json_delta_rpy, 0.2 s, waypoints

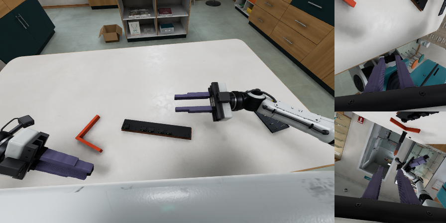R 403 -55 184, 0 100 0, -96 0 -26, 33. L 213 229 129, -21 -76 -61, 37 -64 67, 25. Base. Camera 141 -4 527, 56 -3 -83, -5 -100 0

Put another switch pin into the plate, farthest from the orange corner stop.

{"right": {"position": {"x": 1.0, "y": 19.0, "z": 0.0}, "rotation": {"roll": -0.1, "pitch": 0.3, "yaw": 0.2}}, "left": {"position": {"x": 28.8, "y": -44.8, "z": 10.0}, "rotation": {"roll": -7.6, "pitch": -7.5, "yaw": -5.0}, "grip": 0.00}, "base": {"forward": -0.2, "left": 0.0, "turn_left": 0.0}}
